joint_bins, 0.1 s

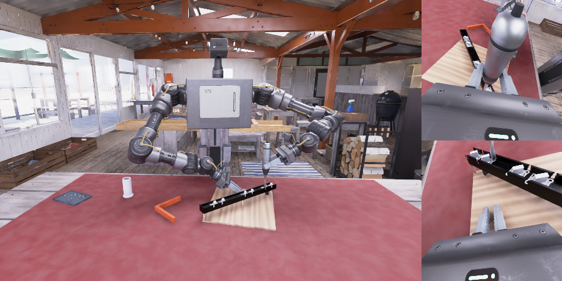R joints 52 25 -110 113 0 -32 -126, 349 65 21, 21 79 -58, 97 -25 0, 11. L joints 48 60 -63 117 -45 22 -134, 403 170 171, -7 -88 -47, -100 9 0, 35. Torso joints 743. Base. Camera 1359 -188 527, -96 11 -24, 11 99 0

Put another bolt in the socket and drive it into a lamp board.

128 128 128 128 128 128 128 25 128 128 128 128 128 128 128 1 128 128 128 128
